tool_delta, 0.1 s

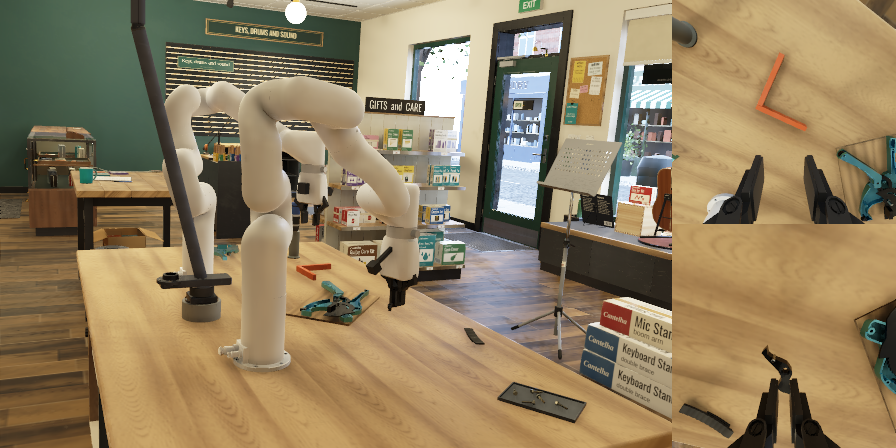R 179 432 1507, 1 100 -2, -67 2 74, 11. L -67 332 2036, 0 100 0, 81 0 -58, 41. Camera 1293, 1 17 99, 100 -6 0

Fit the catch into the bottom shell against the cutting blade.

R493520499499500501489 L500500500
